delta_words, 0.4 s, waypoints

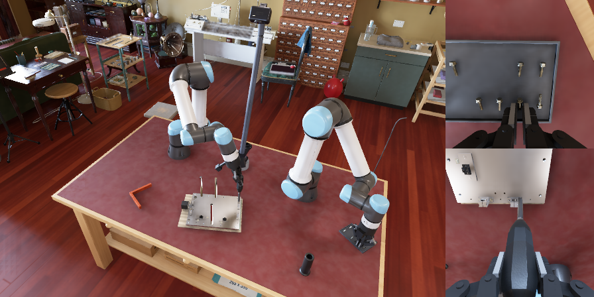R 106 1038 1098, 33 94 -4, 9 1 100, 32. L 682 1223 865, 0 100 0, 52 0 -85, 6. Camera 1252, 1 61 79, 100 -2 0

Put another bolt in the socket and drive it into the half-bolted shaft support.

R down 2 tipaway 0 close 10 L right 3 away 2 tipaway 0 open 2
